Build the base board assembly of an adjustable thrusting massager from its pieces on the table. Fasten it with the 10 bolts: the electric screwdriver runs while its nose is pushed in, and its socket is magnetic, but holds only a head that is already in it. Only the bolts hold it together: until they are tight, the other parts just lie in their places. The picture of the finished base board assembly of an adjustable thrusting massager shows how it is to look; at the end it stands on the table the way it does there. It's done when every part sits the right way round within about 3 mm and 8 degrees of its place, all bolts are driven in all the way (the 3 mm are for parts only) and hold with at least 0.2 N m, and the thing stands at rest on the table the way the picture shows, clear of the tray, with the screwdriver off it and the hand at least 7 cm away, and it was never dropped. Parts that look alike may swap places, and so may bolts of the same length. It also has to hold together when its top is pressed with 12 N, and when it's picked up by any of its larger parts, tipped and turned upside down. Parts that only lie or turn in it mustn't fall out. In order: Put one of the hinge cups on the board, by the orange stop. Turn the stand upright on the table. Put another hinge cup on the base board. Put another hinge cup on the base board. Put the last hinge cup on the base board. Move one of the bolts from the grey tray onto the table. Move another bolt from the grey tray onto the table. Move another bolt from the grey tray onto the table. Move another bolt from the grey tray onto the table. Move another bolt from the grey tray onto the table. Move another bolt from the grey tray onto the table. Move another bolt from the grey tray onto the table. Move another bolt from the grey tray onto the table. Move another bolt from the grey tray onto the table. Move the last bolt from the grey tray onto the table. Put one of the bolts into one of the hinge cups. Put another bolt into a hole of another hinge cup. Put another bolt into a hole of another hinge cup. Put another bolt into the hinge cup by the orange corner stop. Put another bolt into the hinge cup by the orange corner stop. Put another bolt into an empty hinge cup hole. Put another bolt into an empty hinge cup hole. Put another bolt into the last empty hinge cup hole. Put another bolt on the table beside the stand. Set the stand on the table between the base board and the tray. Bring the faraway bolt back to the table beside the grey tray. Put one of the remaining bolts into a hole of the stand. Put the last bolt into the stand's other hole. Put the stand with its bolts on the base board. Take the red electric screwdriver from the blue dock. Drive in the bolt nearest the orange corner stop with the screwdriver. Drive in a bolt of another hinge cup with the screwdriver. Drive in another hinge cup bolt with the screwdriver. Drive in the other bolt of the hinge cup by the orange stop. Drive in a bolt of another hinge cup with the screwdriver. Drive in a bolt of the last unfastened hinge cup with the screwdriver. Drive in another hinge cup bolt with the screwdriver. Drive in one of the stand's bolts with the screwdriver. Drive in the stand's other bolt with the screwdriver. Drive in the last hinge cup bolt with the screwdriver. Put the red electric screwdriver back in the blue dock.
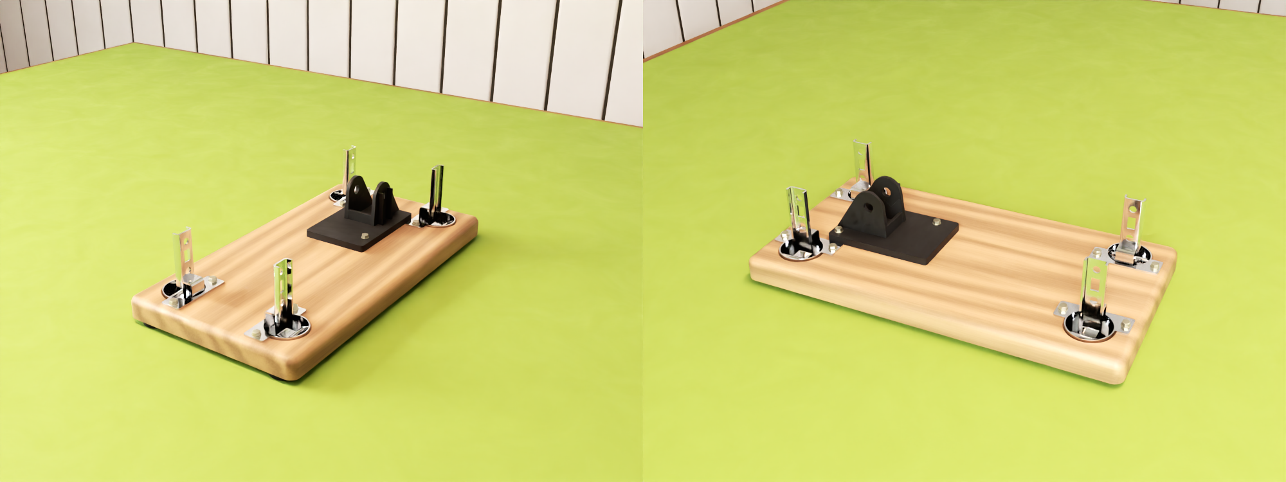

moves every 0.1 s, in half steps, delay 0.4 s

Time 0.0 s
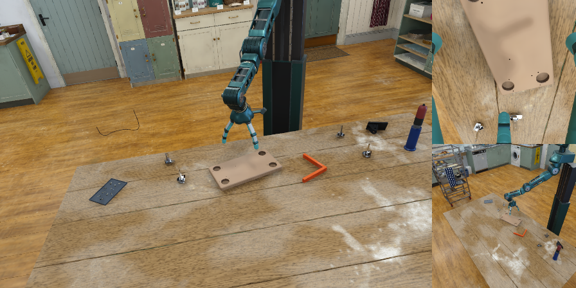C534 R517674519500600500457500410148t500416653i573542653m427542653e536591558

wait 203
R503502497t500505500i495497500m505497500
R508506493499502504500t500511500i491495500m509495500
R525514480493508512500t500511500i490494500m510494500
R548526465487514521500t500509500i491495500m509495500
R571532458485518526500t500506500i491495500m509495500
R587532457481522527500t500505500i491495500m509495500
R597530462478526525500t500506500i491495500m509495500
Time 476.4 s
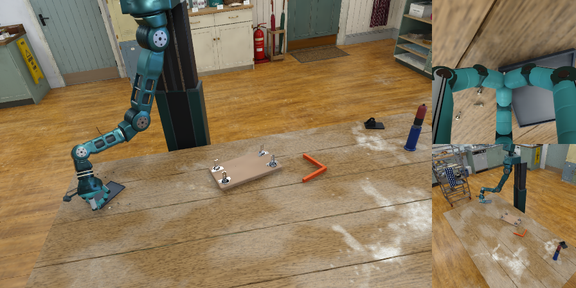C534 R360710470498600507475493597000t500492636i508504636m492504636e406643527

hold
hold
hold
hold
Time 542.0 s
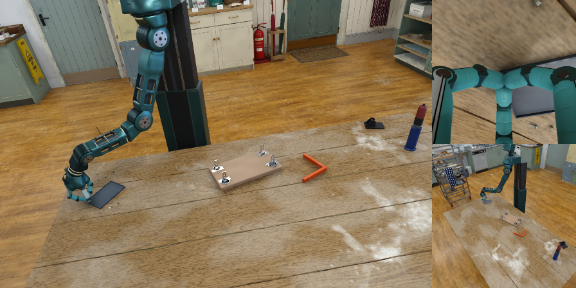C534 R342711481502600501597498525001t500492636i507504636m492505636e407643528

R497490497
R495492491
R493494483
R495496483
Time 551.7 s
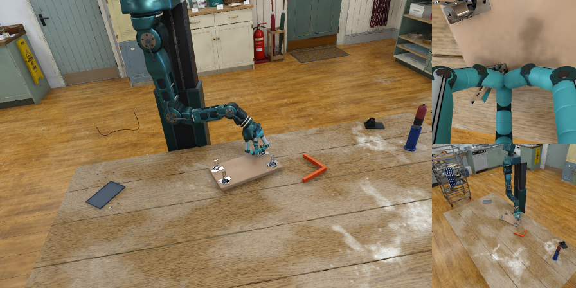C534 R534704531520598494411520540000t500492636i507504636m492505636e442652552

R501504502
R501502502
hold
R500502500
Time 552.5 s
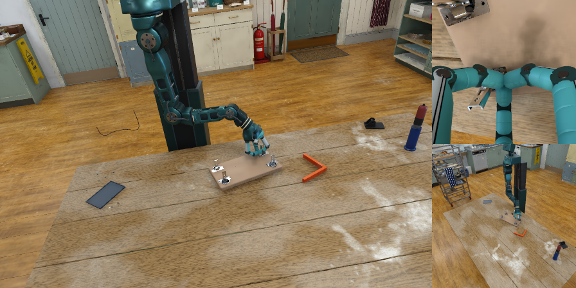C534 R534705530520598494411520540000t500492636i507504636m492505636e442652552

hold
hold
hold
hold
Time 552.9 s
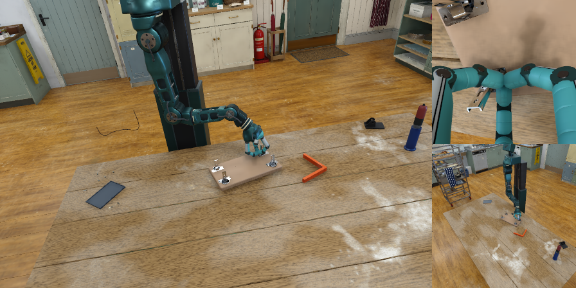C534 R534706530520598494411520540000t500492636i507504636m492505636e442652552

hold
R500500500501500502500
R502500499503500510500
R504500499505500515500
R504500499505500517500
R504500499506500519500
R504498499506500519500
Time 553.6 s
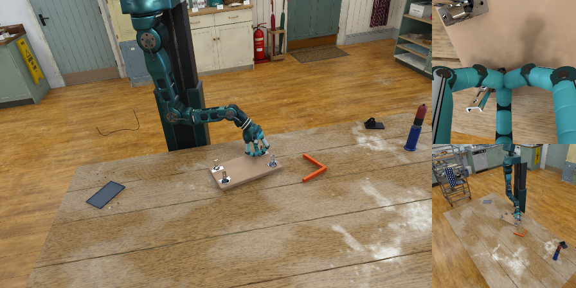C534 R534706530519598494411520540000t500492636i507504636m492505636e442652552

R502500499504500513500
R500500500502500508500
R500502500
R500502500
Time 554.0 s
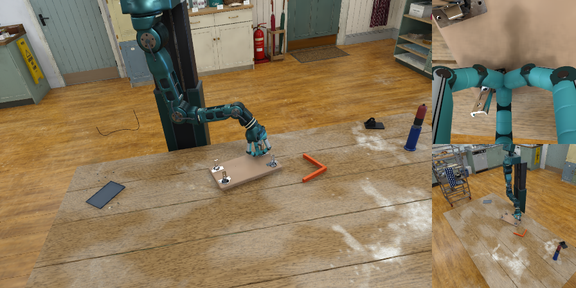C534 R535706530507600498409507541000t500492636i507504636m492504636e450651551

R500502500
R500504500
R500504500
R500504500
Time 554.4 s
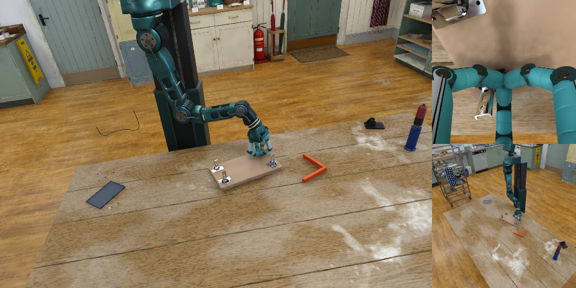C534 R535706530500600500409499541000t500492636i507504636m492504636e454651550

Rt500501500i499500500m501499500
Rt500501500m501500500
Rt500499500i501500500m499500500
Rt500498500i502501500m498501500
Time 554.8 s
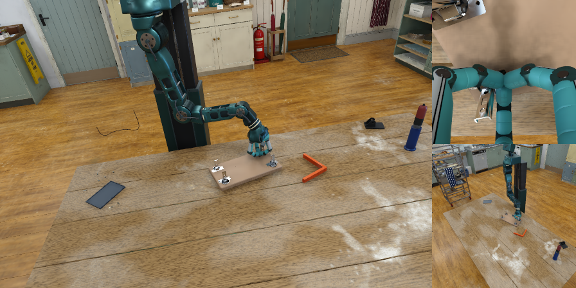C534 R535707530500600500409500541000t500492636i507504636m492504636e454651550

Rt500497500
Ri502501500m498501500
hold
Rt500499500
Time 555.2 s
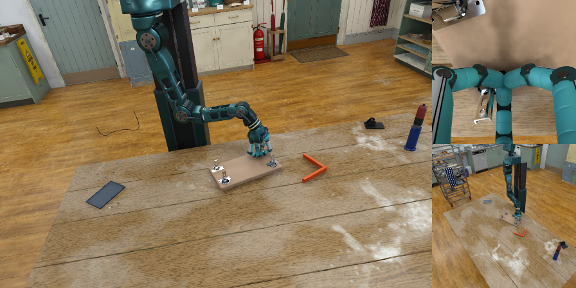C534 R535707530500600500409500541001t500491636i507504636m492505636e454651550

Rt500497500i503502500m498501500
hold
R500498500499500496500t500496500i504502501m497502500
R498496501497500489500
R496494501494500481500
R496494501494500479500
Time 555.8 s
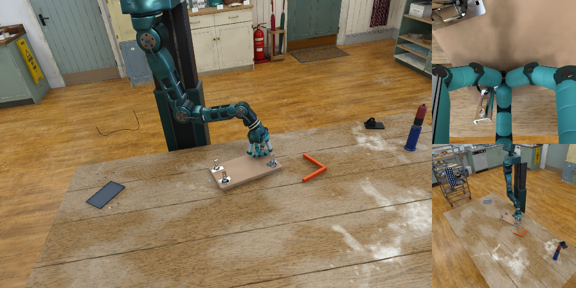C534 R535707530500600500409500541008t500487636i511506636m489506636e454651550

R498494501496500487500
R500492500500500500500
R504490499503500510500
R504488499504500513500
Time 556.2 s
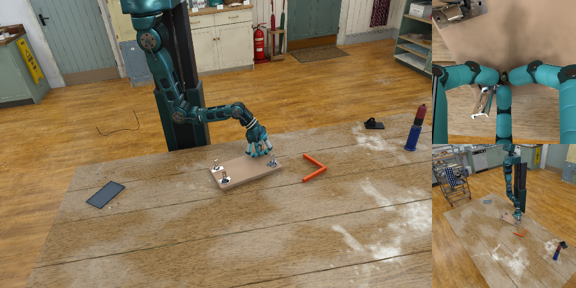C534 R535706530510599497409510541015t500484636i513508637m487508636e449652551

R502490499504500513500
R500488500504500513500
R498490501503500511500
hold
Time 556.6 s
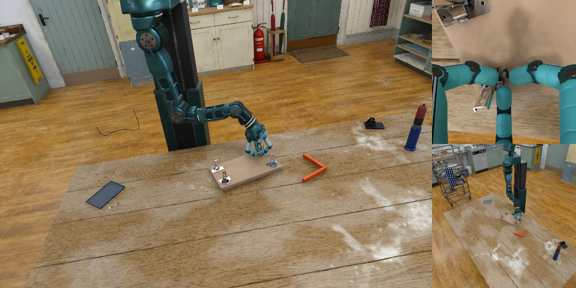C534 R535705530509600497409509541015t500484636i513508637m487508636e448652551

hold
hold
hold
hold
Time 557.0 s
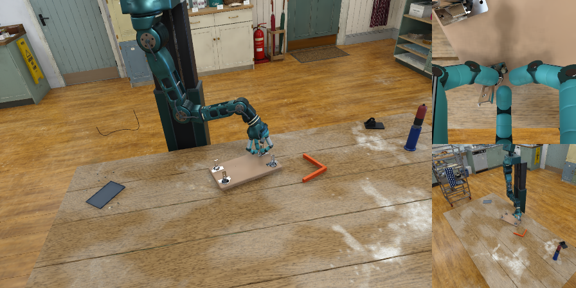C534 R534702530500600500409500541015t500484636i513508637m487508636e453651550

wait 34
R500494500
R500484500
R500470500
R498460501
R493466496500504500500
R484480488501508502500
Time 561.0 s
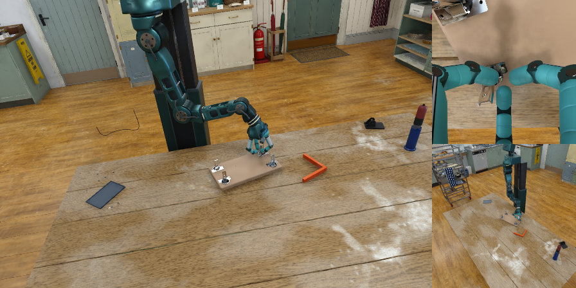C534 R534702530500600500409500541015t500484636i513508637m487508636e454651550

R466490477501516502500
R448492466499524502500
R432492456497530505500
R420492449497536505500
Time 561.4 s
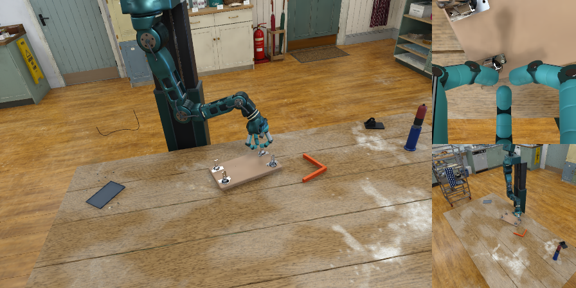C534 R534695530501600500409501542015t500484636i513508637m487508636e454651550

R414492444497540505500
R412490443497542503500
R409490442497542503500
R408492444495542506500
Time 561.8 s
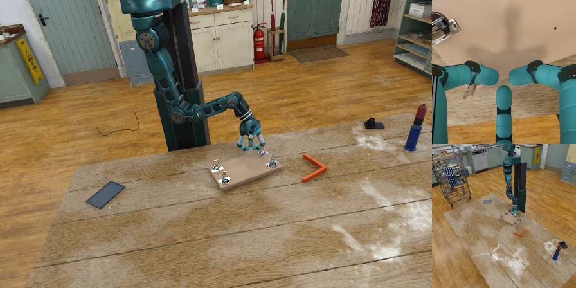C534 R523693523498600499417499556015t500484636i513508637m487508636e448652550

R409494448495540506500
R408494451495540506500
R406496453495540506500
R406498458493542504500
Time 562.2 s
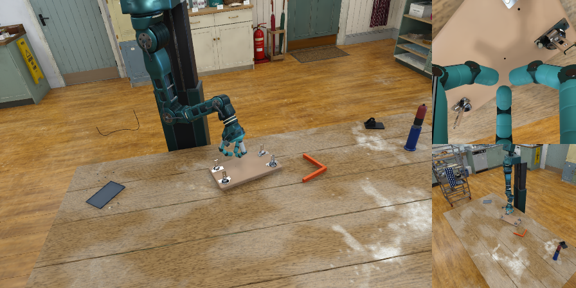C534 R504691511496600499439499579015t500484636i513508637m487508636e438652552

R404502458493542504500
R405504456493542504500
R403506456493542504500
R404506458493542504500
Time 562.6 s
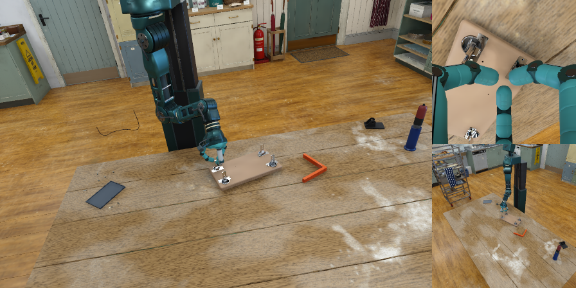C534 R484689500493600498466499594015t500484636i513508637m487508636e432652556

R402508461493542504500
R401510463493540504500
R400512466491540505500
R398516468491542505500
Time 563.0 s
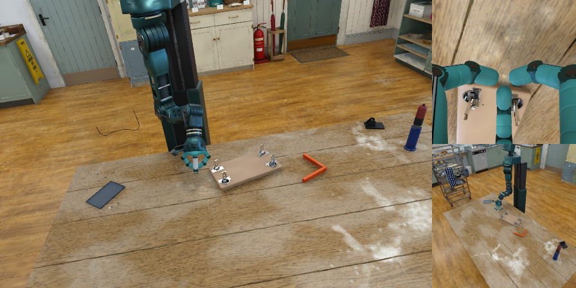C534 R462690491490599496497503600015t500484636i513508637m487508636e430652562

R399518470493542504500
R398518473493540504500
R396520473491540505500
R396522475489540503500
